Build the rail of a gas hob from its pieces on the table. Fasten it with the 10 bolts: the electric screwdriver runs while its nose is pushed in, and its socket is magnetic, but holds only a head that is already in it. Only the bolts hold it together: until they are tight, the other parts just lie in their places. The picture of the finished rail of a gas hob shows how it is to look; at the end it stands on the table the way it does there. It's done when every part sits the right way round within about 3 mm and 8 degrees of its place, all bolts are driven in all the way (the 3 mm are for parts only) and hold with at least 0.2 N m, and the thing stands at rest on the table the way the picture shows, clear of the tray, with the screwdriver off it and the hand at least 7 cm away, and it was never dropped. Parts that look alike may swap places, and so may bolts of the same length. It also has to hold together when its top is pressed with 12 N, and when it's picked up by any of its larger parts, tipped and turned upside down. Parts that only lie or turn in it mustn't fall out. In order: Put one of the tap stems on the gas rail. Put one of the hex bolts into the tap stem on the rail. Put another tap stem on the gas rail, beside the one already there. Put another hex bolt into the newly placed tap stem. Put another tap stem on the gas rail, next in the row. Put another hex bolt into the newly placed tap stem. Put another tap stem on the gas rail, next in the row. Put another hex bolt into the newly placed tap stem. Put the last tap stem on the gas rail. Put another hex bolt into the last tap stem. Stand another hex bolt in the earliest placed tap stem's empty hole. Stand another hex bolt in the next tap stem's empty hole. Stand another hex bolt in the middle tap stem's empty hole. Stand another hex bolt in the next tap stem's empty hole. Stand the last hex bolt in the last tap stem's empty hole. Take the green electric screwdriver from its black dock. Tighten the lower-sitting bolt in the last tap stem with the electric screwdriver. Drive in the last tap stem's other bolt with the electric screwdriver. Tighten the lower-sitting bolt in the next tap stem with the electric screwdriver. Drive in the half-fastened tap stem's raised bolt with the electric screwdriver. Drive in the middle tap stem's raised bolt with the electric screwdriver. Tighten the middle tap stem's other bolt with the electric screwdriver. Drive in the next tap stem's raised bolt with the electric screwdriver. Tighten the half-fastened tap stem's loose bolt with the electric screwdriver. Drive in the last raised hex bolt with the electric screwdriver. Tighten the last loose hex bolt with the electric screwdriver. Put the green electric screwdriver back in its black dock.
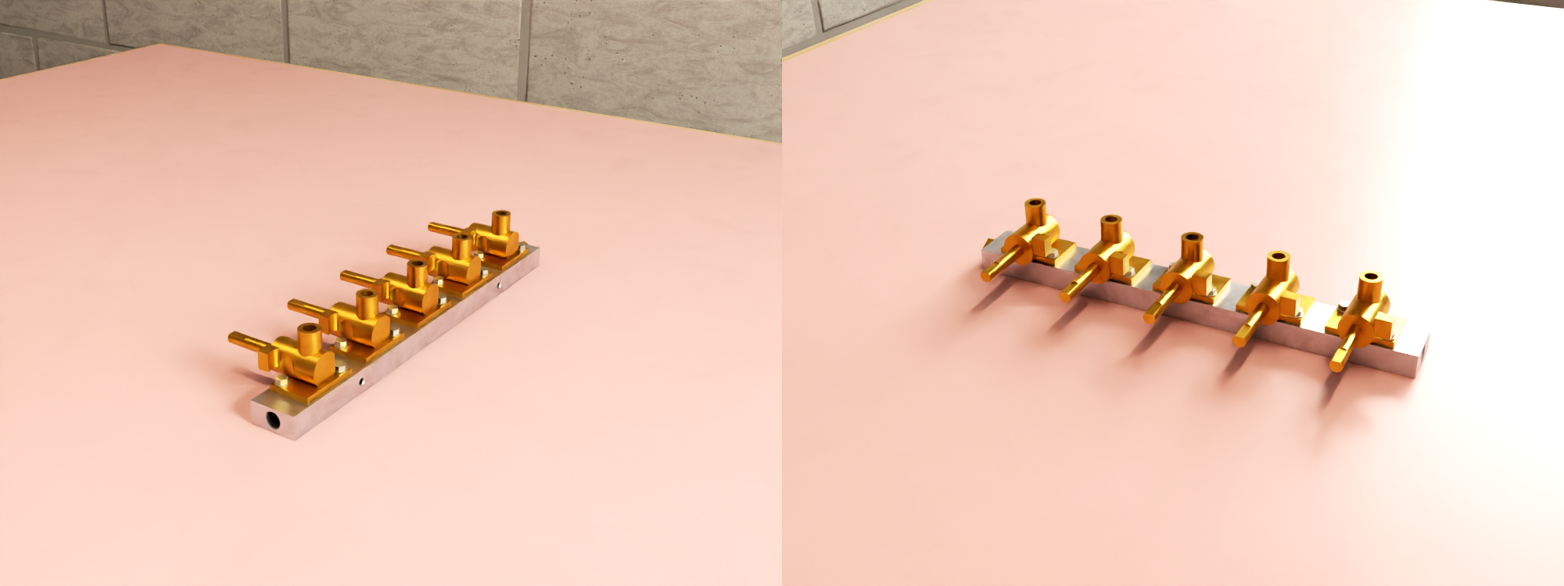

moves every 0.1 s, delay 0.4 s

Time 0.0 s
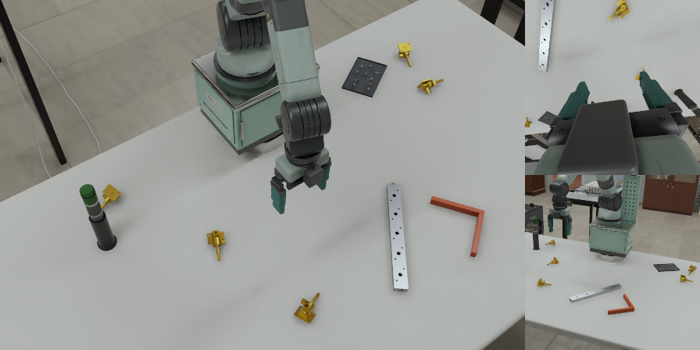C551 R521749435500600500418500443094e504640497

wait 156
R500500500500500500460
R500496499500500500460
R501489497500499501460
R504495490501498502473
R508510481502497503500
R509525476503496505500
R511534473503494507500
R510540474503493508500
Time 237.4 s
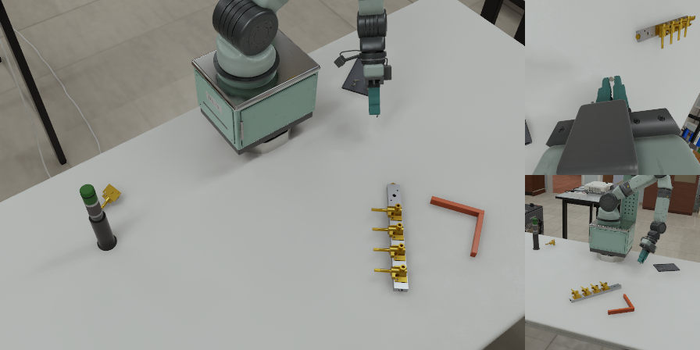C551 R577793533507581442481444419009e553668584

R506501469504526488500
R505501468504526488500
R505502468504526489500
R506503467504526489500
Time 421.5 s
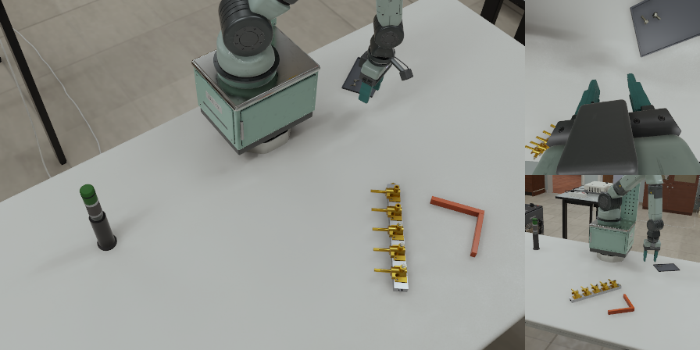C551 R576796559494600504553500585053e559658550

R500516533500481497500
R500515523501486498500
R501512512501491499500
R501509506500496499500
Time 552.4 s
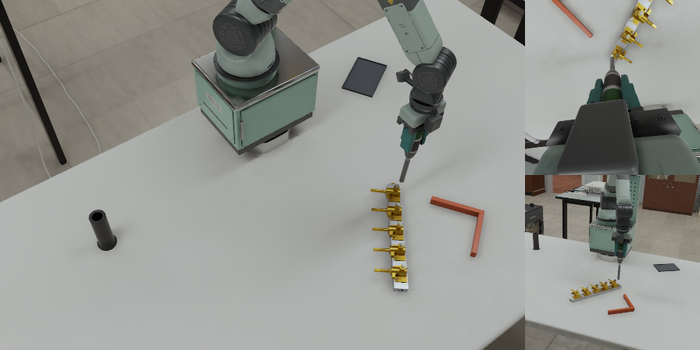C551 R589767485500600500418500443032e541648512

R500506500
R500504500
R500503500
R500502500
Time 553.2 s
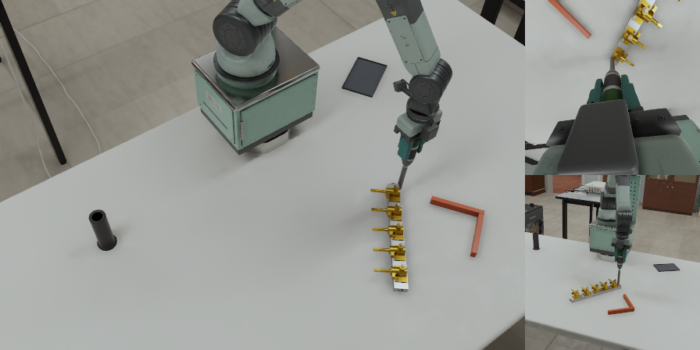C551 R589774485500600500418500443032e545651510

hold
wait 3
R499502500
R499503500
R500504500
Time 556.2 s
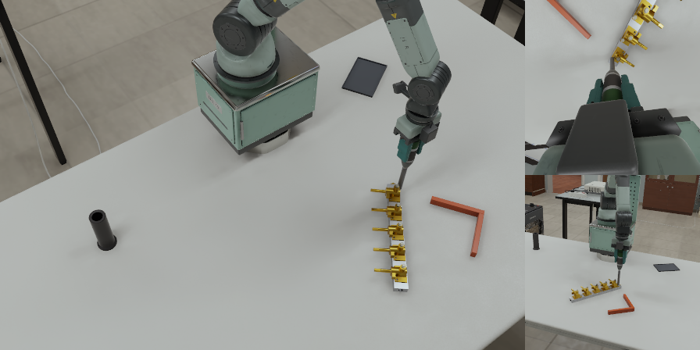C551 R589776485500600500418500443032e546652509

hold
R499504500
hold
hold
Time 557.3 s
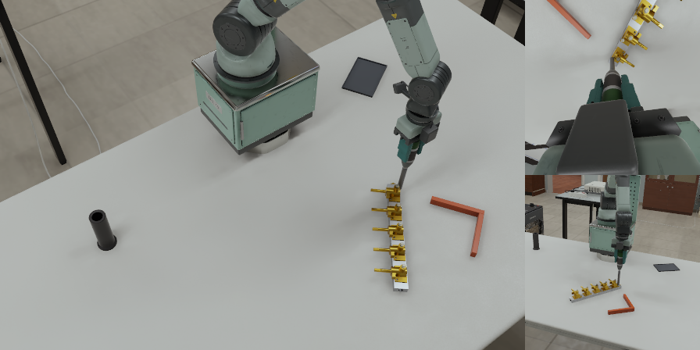C551 R589776485500600500418500443032e546652509

hold
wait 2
R499505500
hold
hold
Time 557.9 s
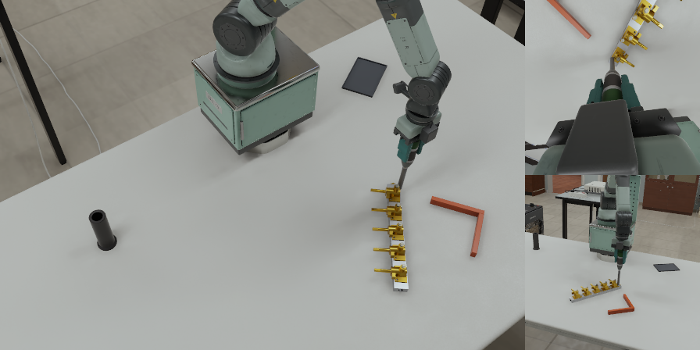C551 R589776485500600500418500443032e546652510

R499504501
hold
hold
R499505500
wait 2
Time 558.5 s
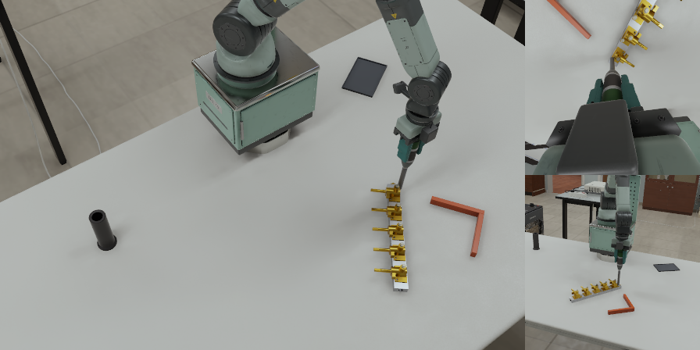C551 R589776485500600500418500443032e546652509

hold
hold
hold
hold
hold
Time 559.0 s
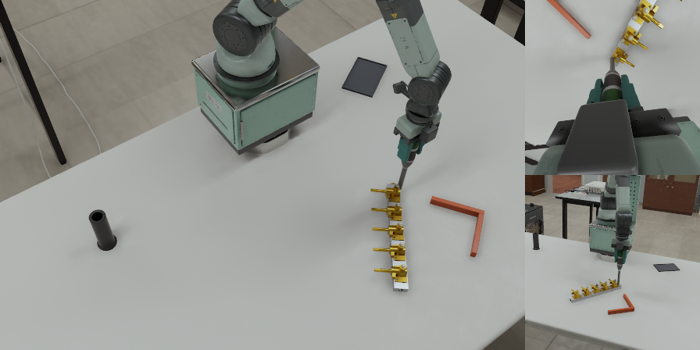C551 R589776485500600500418500443032e546652509

hold
hold
R499504500
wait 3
R499505501
hold
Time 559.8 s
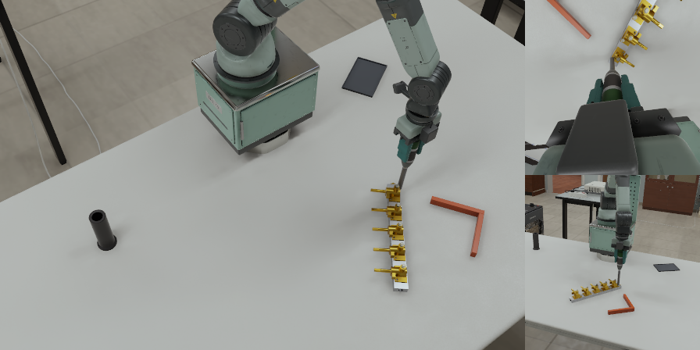C551 R589776485500600500418501443032e546652509

hold
R499504500
hold
hold
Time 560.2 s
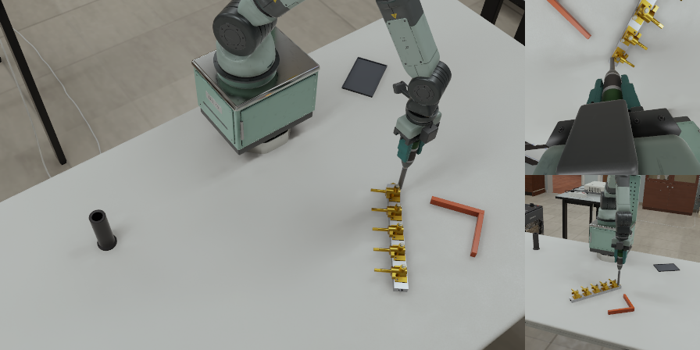C551 R589776485500600500418500443032e546652509

hold
R499505500
hold
hold
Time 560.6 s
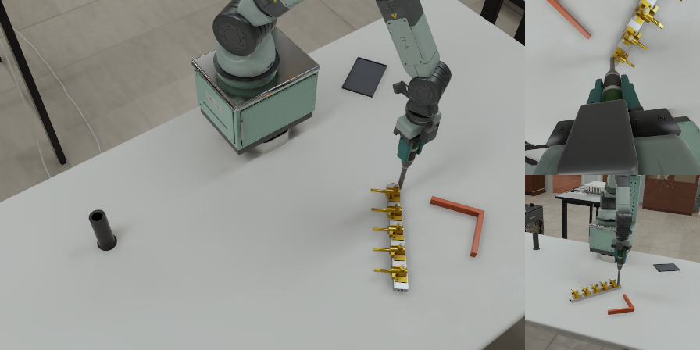C551 R589776485500600500418500443032e546652509

hold
R499504501
hold
hold
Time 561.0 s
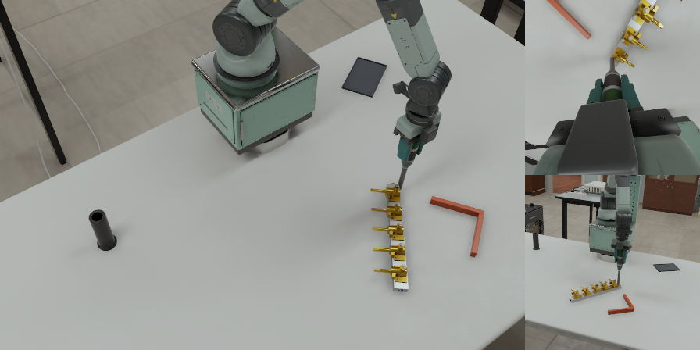C551 R589776485500600500418501443032e546652509

R499505500
hold
hold
R499504500
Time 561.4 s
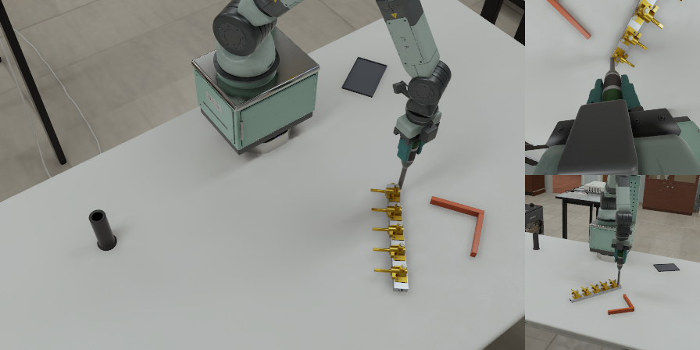C551 R589776485500600500418500443032e546652510

hold
hold
hold
R499505501
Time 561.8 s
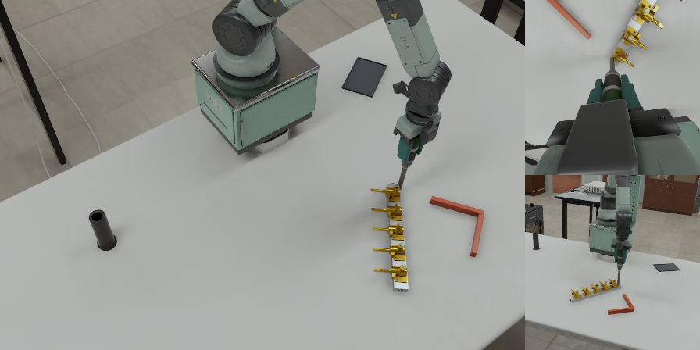C551 R589776485500600500418500443032e546652509

hold
hold
R499504500
hold
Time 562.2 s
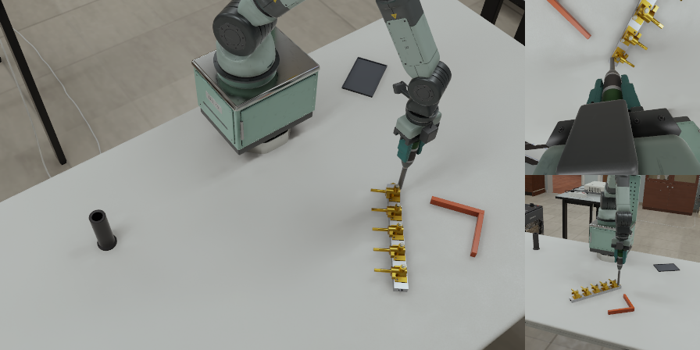C551 R589776485500600500418501443032e546652509

hold
hold
R499505500
hold
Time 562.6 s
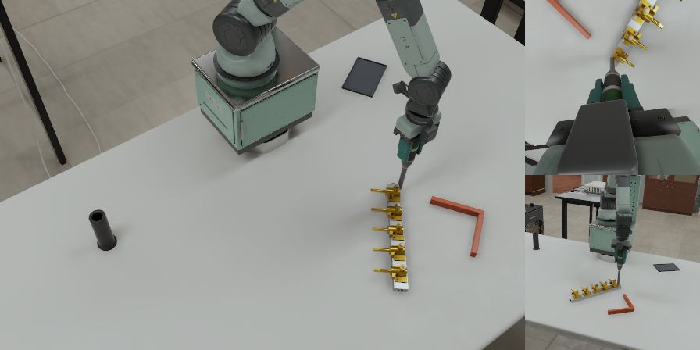C551 R589776485500600500418500443032e546652510

hold
R499504501
hold
hold
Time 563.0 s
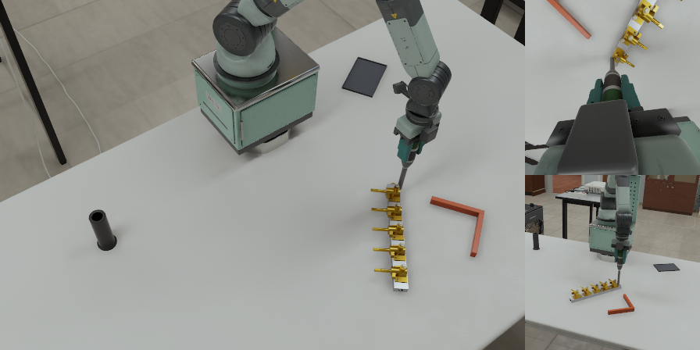C551 R589776485500600500418501443032e546652509

R499505500
hold
hold
hold
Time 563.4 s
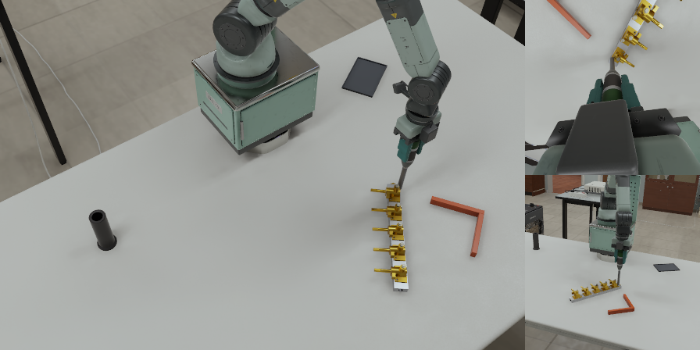C551 R589776485500600500418500443032e546652510

R499504500
hold
hold
hold
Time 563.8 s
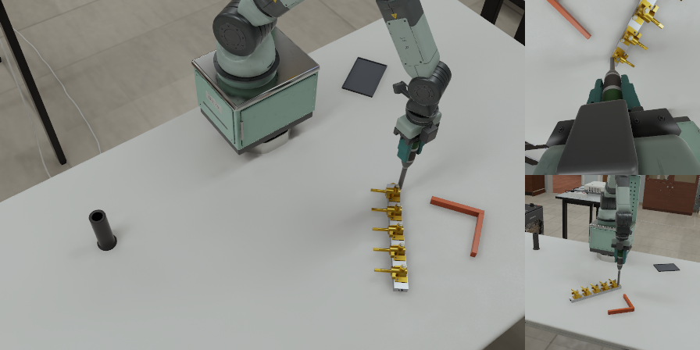C551 R589776485500600500418500443032e546652509

hold
hold
hold
hold
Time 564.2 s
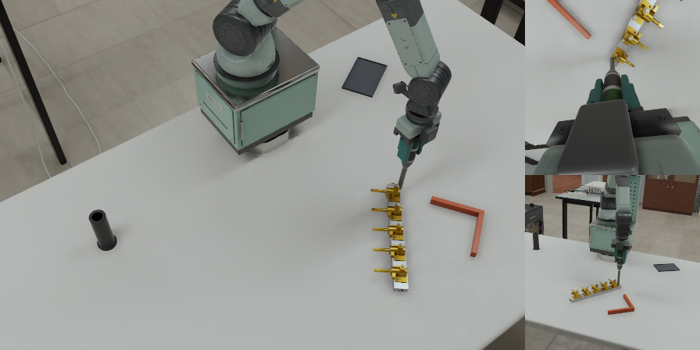C551 R589776485500600500418501443032e546652509

hold
R499500501
R500485500
R500471500
R500470500
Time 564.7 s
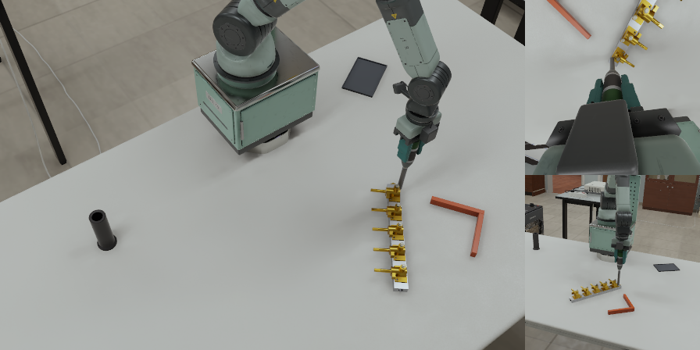C551 R589776485500600500418501443032e546652509

R500480500
R501488499
R501494499
R501498499
